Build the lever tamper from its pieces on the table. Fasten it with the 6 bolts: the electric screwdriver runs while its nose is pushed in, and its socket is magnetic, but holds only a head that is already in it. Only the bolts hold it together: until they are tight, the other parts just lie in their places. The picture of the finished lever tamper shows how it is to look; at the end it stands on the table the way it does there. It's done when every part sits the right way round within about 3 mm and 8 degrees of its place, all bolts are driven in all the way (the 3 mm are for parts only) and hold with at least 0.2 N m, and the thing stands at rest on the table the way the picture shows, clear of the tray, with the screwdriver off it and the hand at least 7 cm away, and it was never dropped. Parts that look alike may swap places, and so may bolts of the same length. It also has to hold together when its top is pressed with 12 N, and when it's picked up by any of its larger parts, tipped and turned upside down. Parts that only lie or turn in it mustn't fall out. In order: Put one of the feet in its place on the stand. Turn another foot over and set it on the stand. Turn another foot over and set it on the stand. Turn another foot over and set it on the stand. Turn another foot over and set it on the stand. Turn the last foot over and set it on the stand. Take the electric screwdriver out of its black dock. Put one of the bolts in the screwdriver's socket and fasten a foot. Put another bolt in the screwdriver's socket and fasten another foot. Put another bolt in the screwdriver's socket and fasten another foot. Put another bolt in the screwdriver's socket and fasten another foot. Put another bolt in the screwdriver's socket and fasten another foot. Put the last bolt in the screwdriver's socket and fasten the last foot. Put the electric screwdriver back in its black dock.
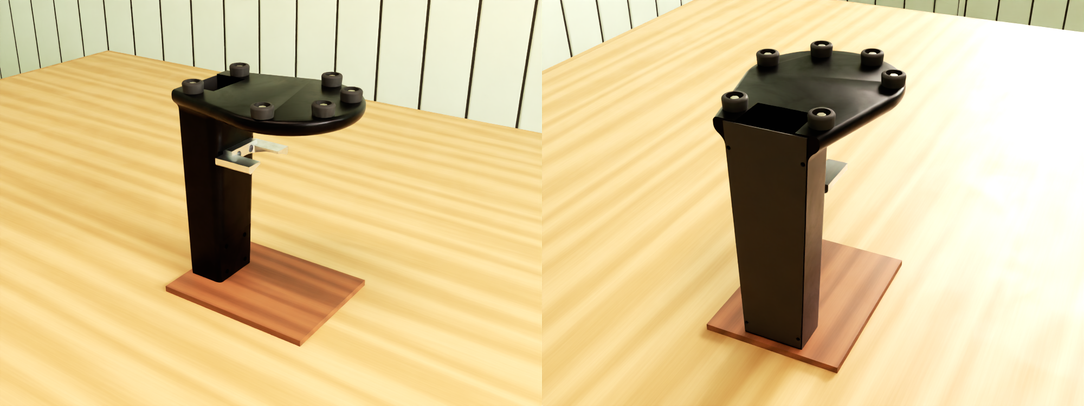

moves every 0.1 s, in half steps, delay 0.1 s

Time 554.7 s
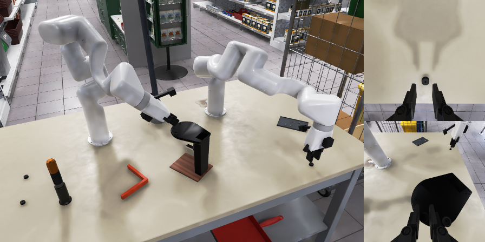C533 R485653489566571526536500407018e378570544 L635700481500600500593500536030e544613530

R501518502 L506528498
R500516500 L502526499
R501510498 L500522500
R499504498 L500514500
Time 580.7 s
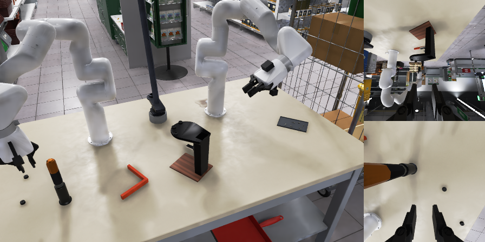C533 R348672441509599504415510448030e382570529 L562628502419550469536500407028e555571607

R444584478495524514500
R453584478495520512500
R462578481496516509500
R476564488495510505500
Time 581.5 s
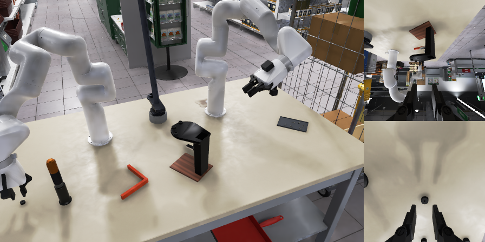C533 R336698436500600501407501463030e384577507 L562628502419550469536500407028e555571607

hold
hold
hold
hold
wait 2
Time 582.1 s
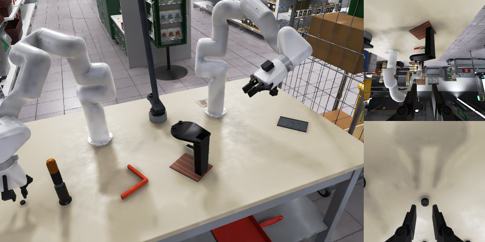C533 R336699436500600500407500464030e384577506 L562628502419550469536500407028e555571607

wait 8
R501502502
R499508502
R499514502
R498522501
R498528501
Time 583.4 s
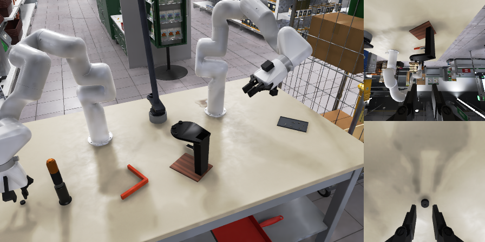C533 R336701436500600500407500464030e384577505 L562628502419550469536500407028e554571607

R499528502
R500522500
R500514500
R499506498
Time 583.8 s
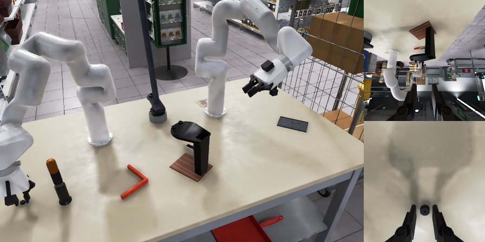C533 R336707436500600500407501464030e384580501 L562628502419550469536500407028e555571607

hold
hold
R500500500500500500483
hold
hold
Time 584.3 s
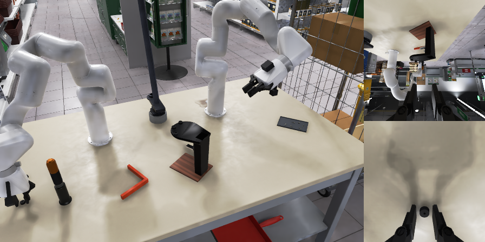C533 R336707436500600500407500464030e384580501 L562628502419550469536500407028e554571607

hold
hold
hold
R500498500500500500494
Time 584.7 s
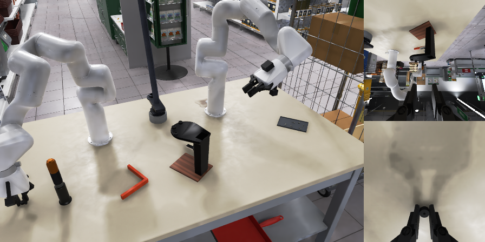C533 R336707436500600500407500464018e384580501 L562628502419550469536500407028e555571607

hold
hold
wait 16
R500498500 L496498499499502502500
R500492500 L484494496496502507500
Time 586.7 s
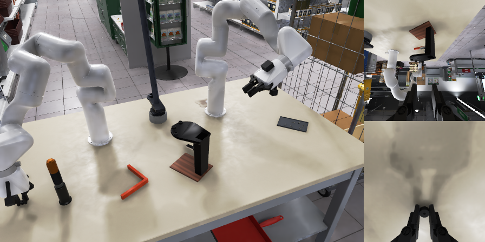C533 R336707436500600500407500464018e384580501 L562628502419550469536500407028e554571607

R502482499 L468492490494500516500
R502472501 L450488483490500525500
R507458504501500496500 L432484477488500532500
R514440505504500491500 L414476472484500542500
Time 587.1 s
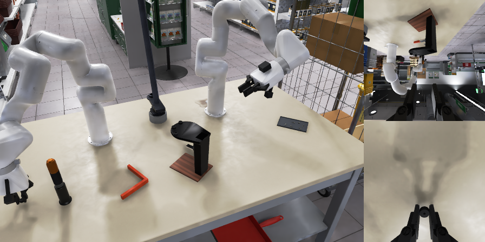C533 R336703436500600500407500464018e384578504 L555626500414539468535500406028e555571607

R521424503507500486500 L404472466482500548500
R526418505509500479500 L407476463481498546500
R529410507512500474500 L407478463481498546500
R529408509512500474500 L406476467482500548500
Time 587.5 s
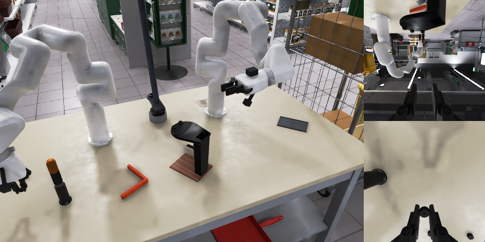C533 R340688437510599503407511464017e383574513 L535620492406506465535500406028e555571602

R534406510511500472500 L409476471484500548500
R538402510513500470500 L420482474484498542500
R539402508513500470500 L440490479487496530500
R541398506513500470500 L454498483491498521500
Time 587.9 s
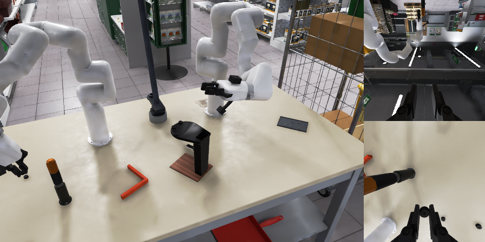C533 R348668439529595511411531466017e381573519 L517615486410471467535500406028e548570589

R541402507513500470500 L472502487495500512500
R546402508513498470500 L481504491
R555414512513498470500 L490502494501500502500
R564438516513500472500
